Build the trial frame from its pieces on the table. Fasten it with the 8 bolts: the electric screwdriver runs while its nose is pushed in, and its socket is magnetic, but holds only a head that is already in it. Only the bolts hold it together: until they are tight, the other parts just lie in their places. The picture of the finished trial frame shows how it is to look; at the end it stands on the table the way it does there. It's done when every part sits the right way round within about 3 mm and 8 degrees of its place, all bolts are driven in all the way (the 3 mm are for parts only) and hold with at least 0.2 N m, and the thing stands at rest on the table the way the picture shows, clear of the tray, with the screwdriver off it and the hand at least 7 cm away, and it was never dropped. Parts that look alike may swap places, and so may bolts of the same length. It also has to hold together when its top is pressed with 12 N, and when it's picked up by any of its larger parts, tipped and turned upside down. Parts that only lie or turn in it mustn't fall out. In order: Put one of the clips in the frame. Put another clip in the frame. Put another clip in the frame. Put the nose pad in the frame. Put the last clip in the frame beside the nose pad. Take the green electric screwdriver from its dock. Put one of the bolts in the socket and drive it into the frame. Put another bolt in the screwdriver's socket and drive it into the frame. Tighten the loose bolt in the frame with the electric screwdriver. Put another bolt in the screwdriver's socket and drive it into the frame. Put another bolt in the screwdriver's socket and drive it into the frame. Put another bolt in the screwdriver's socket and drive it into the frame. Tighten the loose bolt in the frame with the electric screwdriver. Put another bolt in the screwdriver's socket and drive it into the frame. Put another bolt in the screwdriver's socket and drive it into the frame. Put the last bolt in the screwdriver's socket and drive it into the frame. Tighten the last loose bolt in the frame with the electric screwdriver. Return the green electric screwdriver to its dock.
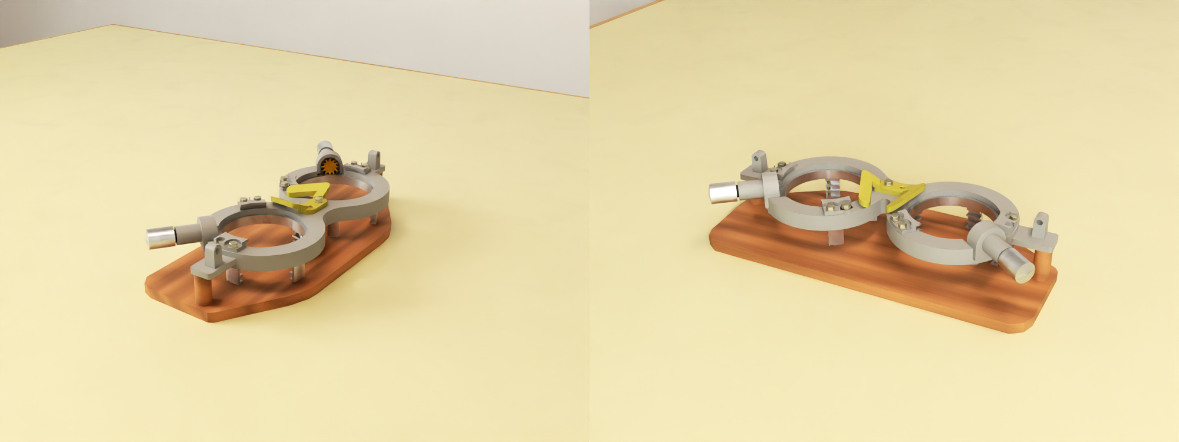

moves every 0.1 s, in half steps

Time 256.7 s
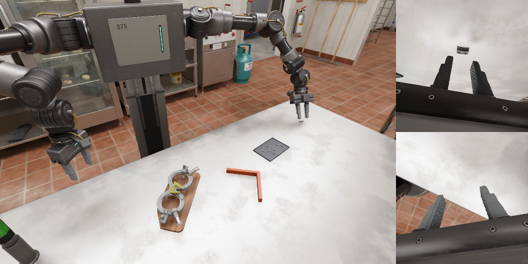C536 R403624370500600500475500403061e348529368 L639653490512584447599496516031e588545537

L499522498486484509500
L497520500494494505500
L497514500
L501508502499500498493
hold
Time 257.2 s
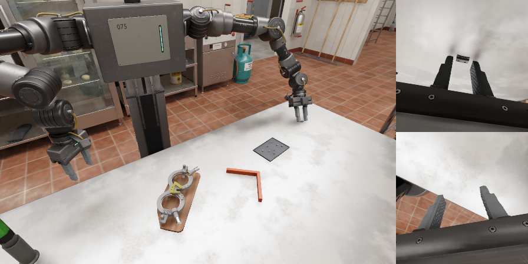C536 R403624370500600500475500403061e348529368 L639657490512582444598500521031e589550533

hold
L500500500500500500493
L500500500500500500493
L500500500500500500493
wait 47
L500498500
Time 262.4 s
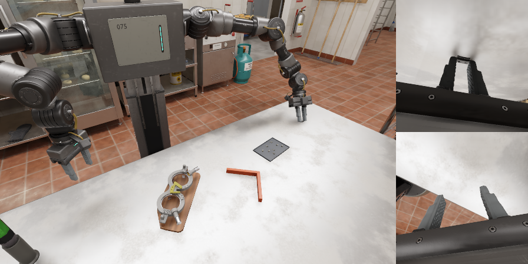C536 R403624370500600500475500403061e348529368 L639657490512582444598500521020e589551533

L499494498
L496486498
L493478498500498503500
L484470493498498504500
L469466484495496509500
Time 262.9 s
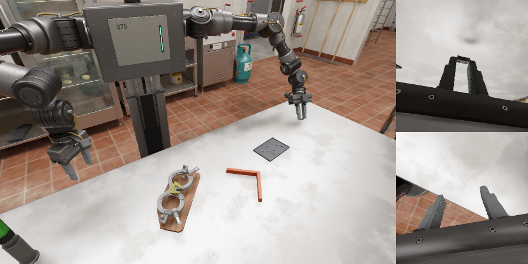C536 R403624370500600500475500403061e348529368 L637652488511581443597503522020e588546537

L450466474492494515500
L431470464490492519500
L415474457488490523500
L404476453486488527500
L401478450486488530500
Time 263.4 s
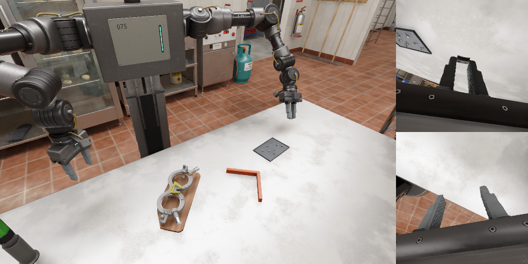C536 R403624370500600500475500403061e348529368 L615645477501576435592525530020e585539546

L402480451487490531500
L401478450487490531500
L405478449489490530500
L404478447489490530500
L403476448490490532500
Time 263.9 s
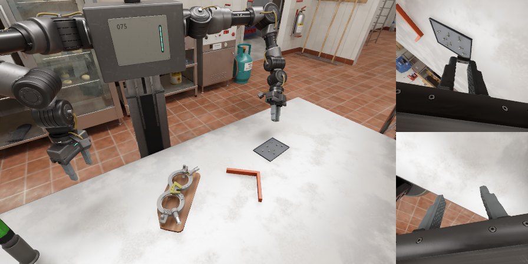C536 R403624370500600500475500403061e348529368 L591639465488568427579550534020e584538547

L401476452491492533500
L404476453492494530500
L404478453493494532500
L405478451494492534500
L408478452494494534500
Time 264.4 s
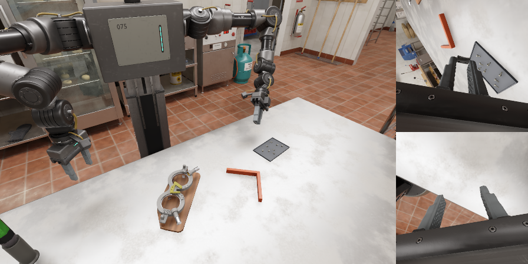C536 R403624370500600500475500403061e348529368 L565633452475557422557574536020e586541543

L408480455493494532500
L405480454494496534500
L404480453497496534500
R504498502502500499495 L405478451497496534500
R511496507504500492500 L406474453496498532500e510540440
